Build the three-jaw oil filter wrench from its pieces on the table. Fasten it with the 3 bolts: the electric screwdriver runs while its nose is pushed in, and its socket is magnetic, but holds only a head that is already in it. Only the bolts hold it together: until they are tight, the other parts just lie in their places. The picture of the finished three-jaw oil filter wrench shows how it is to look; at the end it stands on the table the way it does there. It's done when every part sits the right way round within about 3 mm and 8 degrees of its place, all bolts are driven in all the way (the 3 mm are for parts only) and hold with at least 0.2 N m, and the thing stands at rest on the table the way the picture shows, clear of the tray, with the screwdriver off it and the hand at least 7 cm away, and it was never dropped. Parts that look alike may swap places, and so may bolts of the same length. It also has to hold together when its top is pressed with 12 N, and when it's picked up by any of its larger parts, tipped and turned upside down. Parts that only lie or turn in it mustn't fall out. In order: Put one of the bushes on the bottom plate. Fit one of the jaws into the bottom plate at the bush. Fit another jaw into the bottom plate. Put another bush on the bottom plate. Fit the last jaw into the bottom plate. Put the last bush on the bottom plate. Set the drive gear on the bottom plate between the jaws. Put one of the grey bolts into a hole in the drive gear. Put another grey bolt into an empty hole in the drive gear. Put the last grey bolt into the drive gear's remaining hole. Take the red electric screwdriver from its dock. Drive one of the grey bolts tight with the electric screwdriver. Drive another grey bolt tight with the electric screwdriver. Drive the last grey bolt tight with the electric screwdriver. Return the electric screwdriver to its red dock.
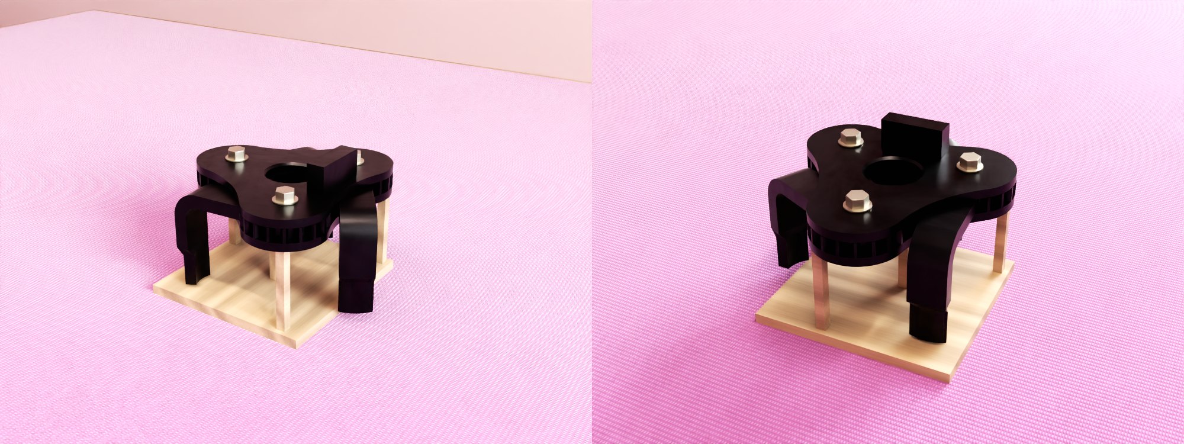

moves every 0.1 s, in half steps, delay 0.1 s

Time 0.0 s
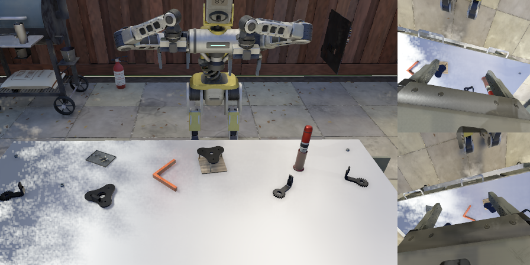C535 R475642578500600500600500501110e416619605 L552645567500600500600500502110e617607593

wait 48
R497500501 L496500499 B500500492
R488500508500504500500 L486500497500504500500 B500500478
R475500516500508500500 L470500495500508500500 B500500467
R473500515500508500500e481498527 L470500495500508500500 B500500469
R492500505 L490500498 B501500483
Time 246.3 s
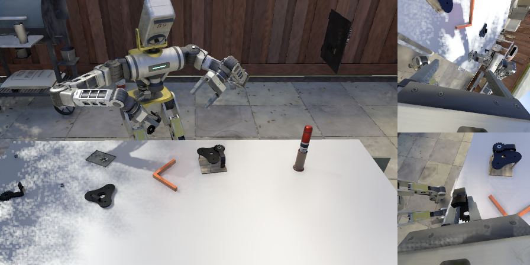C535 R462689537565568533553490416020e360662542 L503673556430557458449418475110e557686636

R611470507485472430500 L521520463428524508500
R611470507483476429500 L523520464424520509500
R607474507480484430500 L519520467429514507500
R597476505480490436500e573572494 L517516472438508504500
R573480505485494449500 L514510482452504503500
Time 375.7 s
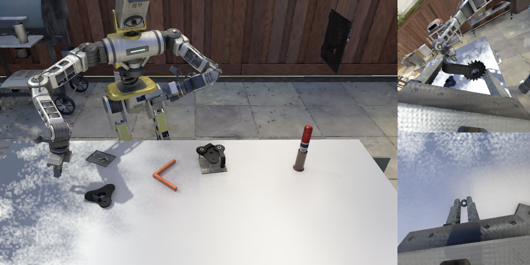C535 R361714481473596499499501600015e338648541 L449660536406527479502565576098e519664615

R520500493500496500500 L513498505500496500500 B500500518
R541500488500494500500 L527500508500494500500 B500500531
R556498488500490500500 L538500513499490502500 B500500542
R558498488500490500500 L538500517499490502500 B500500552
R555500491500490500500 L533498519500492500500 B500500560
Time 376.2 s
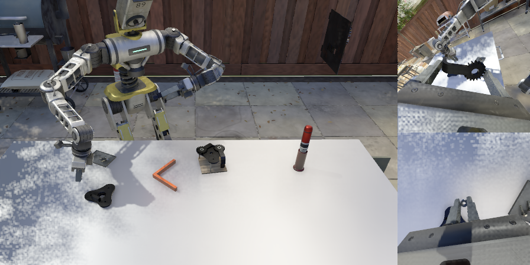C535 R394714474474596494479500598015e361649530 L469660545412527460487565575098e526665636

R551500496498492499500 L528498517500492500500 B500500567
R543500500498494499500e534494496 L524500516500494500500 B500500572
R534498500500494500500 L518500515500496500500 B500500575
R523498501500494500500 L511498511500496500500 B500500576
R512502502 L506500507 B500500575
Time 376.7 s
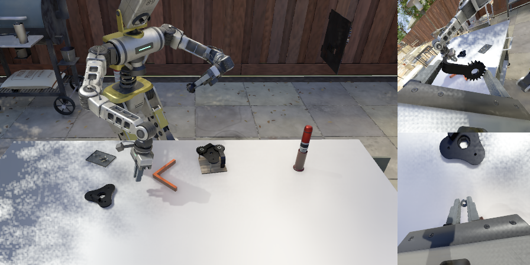C535 R452714477477596486448500585015e403648521 L500660570430528434463565566098e525665674

R502500501 L500498500 B500500572
R490500498498502499500 L495498496 B500500567
R481500495500504500500 L492498488500504500500 B500500560
R470500488500506500500 L488498482500506500500 B500500551
R463500484500506500500 L485498477500506500500 B500500541
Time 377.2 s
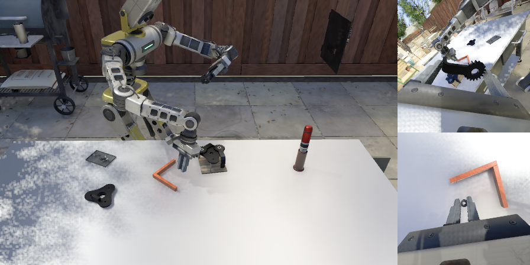C535 R489714490481596481430501571015e431648521 L515660591447528420449565556098e515665698

R457500479501508498500 L483500472500508500500 B500500530
R451500477501510498500 L483500467500508500500 B500500519
R446500474500510500500 L480500464500510500500
R447500475502510501500 L481498467500510500500
R457500479502508501500 L485498473498508499500
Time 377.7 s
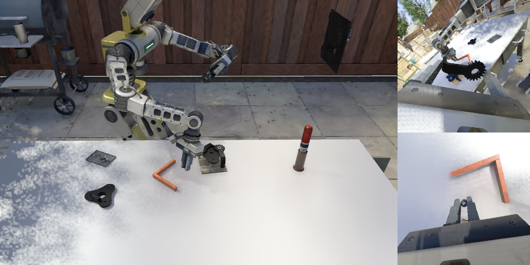C535 R485714488481596482432501573015e427647518 L513660588445528421451565558098e513664694

R475500488 L491500484
hold
R498500499 L498498499
R498500499
hold
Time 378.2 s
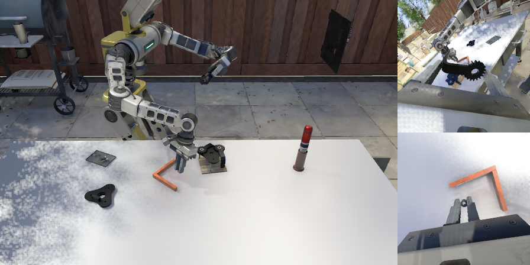C535 R482714487481596482433500574015e425647517 L512660586444528422452566558098e513664692

hold
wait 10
R504498501500496500500
R511498504503488499500
R524494511505472498500
R538488519505454498500
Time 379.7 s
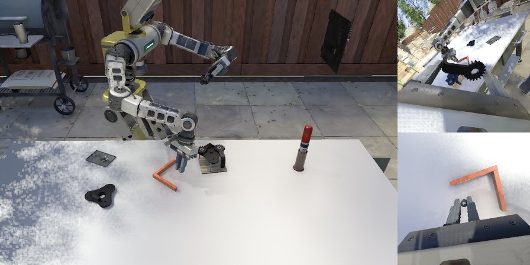C535 R484714488483597482425499566015e425647517 L512660586444528422452566558098e513664692

R554482526506438496500
R566478530506426496500
R571474532503420497500
R573474533501418496500
R573476533499416497500
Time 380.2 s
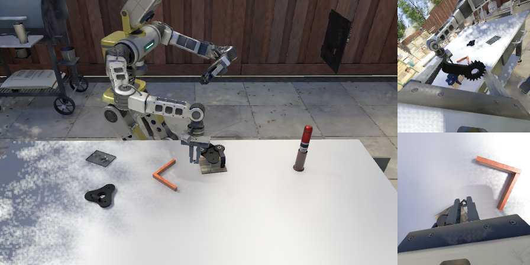C535 R502708496499598480400500503015e432646519 L512660586444528422452566558098e513664692

R574480531495416496500
R566490528493422497500
R557504524493432497500
R540514518493450497500
R520522510496474499500
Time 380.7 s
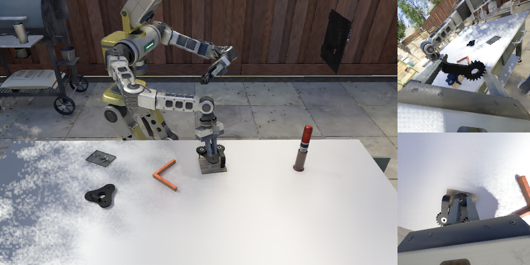C535 R519706503515597479420500440015e439646522 L512660586444528422452566558098e513664692

R507518505498492499500
R502508501
hold
R498500499500500500500
hold
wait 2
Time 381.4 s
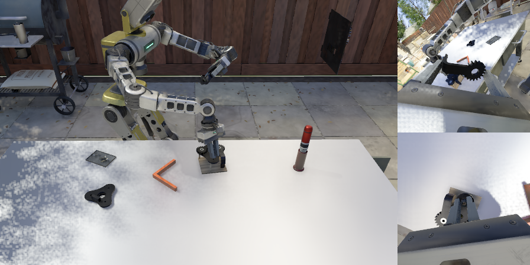C535 R519709503516596479422499437015e439647522 L512660586444528422452566558098e513664692

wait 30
R499504502
R497512501
R496518500
R497520501
R499514502
hold
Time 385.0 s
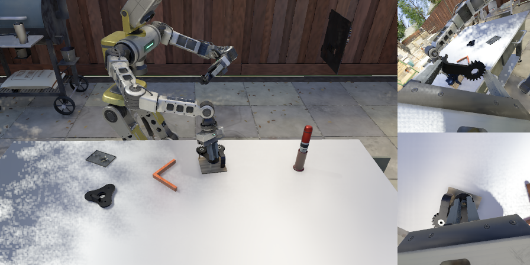C535 R519713504516596479422499437015e439649523 L512660586444528422452566558098e513664692

R500500500
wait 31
R500500500500500500514
R500500500500500500509
hold
hold
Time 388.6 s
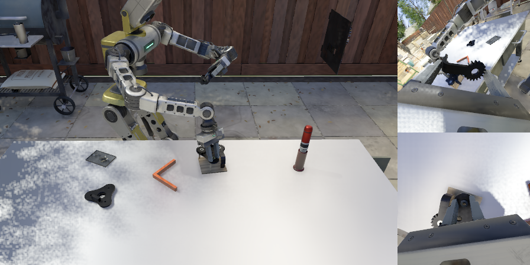C535 R519713504516596479422499437024e439649523 L512660586444528422452566558098e513664692

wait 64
R500492500
R498480499
R485466494503508499500
R464458488506522496508
R439468476508538495500
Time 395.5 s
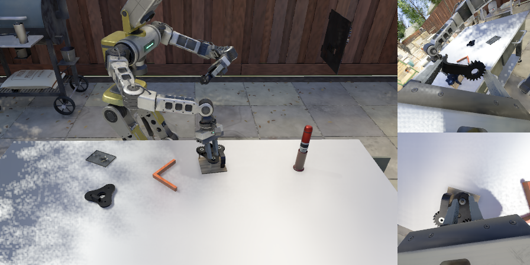C535 R515706502516597480417502444032e435646520 L512660586444527422452566558098e513664692

R421482467513552494500e428484474
R409498463516560493500
R408508462514560492500
R409510464513560494500
R409510464513560494500
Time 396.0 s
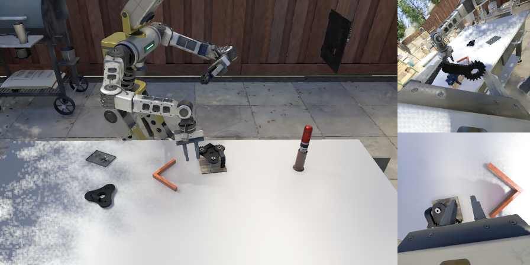C535 R491706493513598484401512495032e414644515 L512659586444527422452566558098e513665692

R409510464512560496500
R406512466512562496500
R407512464510562495500e434482504
R407512464510560497500
R407512464511560498500
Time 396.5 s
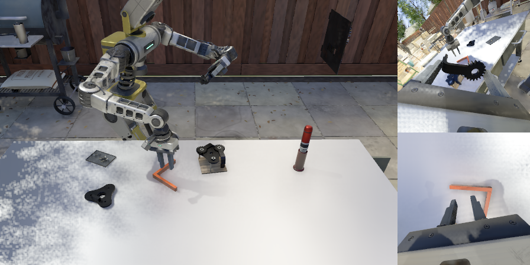C535 R466709483509599488416514552032e395640515 L512659586444527422452566558098e513664692

R406514466511560498500
R406512466510562497500
R406510466509562499500
R407510464508560501500
R409512464506560500500
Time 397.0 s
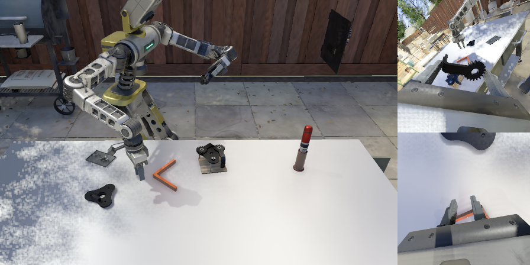C535 R440712473505600493460508591032e382636519 L512660586444528422452566558098e513664692

R411512465506562500500
R411510465506562500500
R409510463506560500500
R408510462507560503500
R417508465506556502500
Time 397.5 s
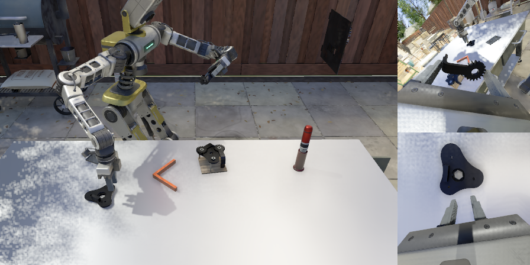C535 R414715463501600497517502598032e377634521 L512659586444528422452566558098e513664692

R425508471503550503500
R444506478503536503500
R465504486502522501500
R485502494500512500500
R494500498
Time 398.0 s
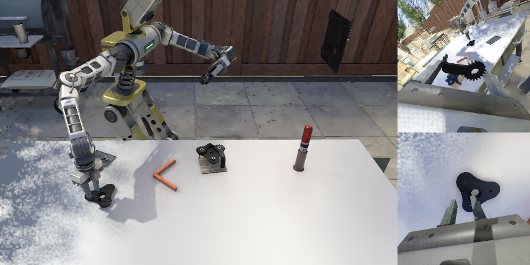C535 R401716458500600500547501589032e377634521 L512660586444528422452566558098e513664692

hold
hold
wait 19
R500502500
R504510501502500501500
R509520504
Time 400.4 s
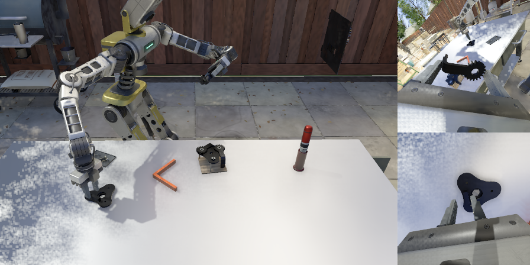C535 R402717458499600500546500589032e378635520 L512659586444528422452566558098e513664692

R511528504
R507530503500502500500
R504528501
R502524501
R502514501
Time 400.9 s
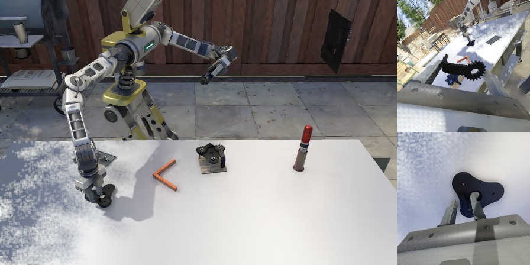C535 R404725459499600501547500588032e382637519 L512660586444528422452566558098e513664692

hold
hold
R500500500500500500468
hold
hold
hold
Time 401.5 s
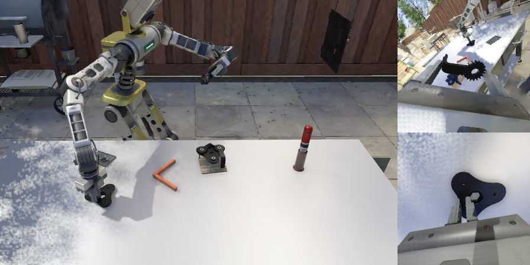C535 R403725458499600500547500588011e382637519 L512660586444528422452566558098e513664692

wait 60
R499490502
R500478500
R500452500
R502430501
R500420500
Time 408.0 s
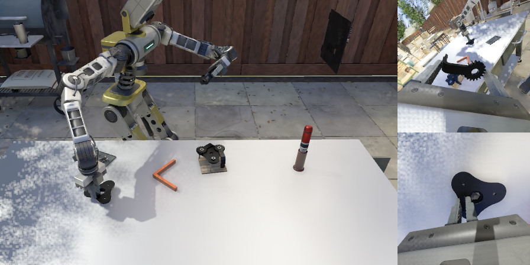C535 R404716459499600500547500588011e378634520 L512660586444528422452566558098e513664692

R500422500e476492512
R499442502 Le500498500
R499462502e490498505
R500480500
hold
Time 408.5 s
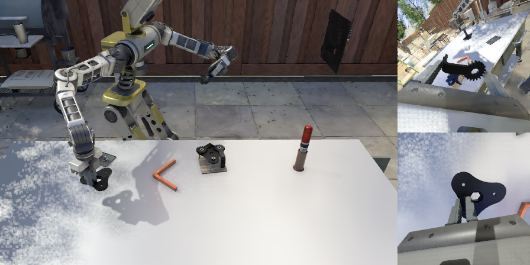C535 R403703459499600500547500588011e374633522 L512660586444528422452565558098e513665692

hold
hold
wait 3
B500500501
R508498501502498501500 L502500505 B500500509
R530498501502496501500 L509500516500496500500 B500500524
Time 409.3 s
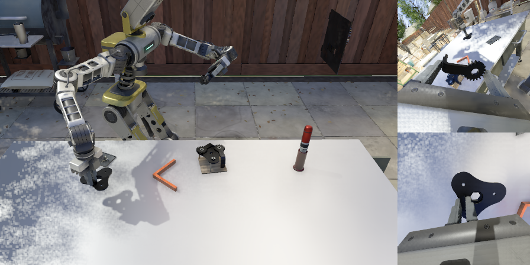C535 R406703458499600501546500589011e375633522 L512660587445528422451566558098e513665693

R562496501500492500500 L519498533500490500500 B500500541
R582494504500488500500 L525498546499488502500 B500500555
R581496508500488500500 L520500547499488502500 B500500563
R563498509500490500500 L511500537500490500500 B500500566
R536496507 L504498523 B500500563
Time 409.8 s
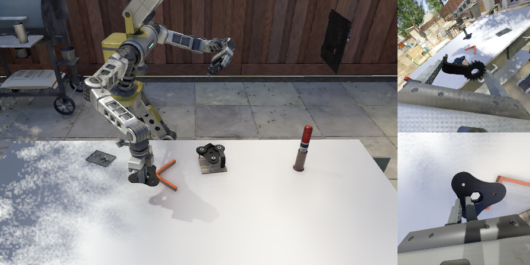C535 R462703465498600500518500598011e412637515 L526660620471528408436565540098e497666723

R507496503 L500498506 B500500556
R477496493501502498500 L497500486498504499500 B500500544
R451498483501506498500 L495500468500508500500 B500500528
R431498473501512498500 L492498454500510500500 B501500511
R421498471500514500500 L492498450500512500500 B506500501
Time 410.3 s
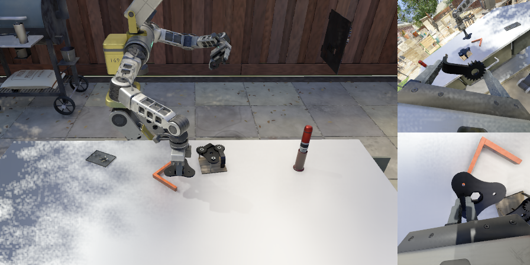C535 R480703471499600500508500600011e426635516 L528660631480528406432565534098e488665730

R432496476500510500500 L493498458500510500500 B515500499
R462498487502506501500 L498500478500506500500 B526500500
R488498498 L503502493 B536500501
B545500501
R500496500 B553500501
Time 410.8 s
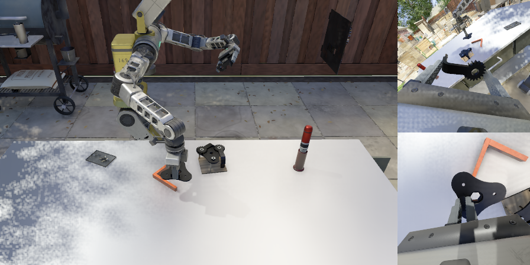C535 R486703467499600500513500599011e436632517 L542660625475528407434566537098e506665724

B559500501
B563500501
R499498502 B565500501
L500498500 B566500501
B564500501
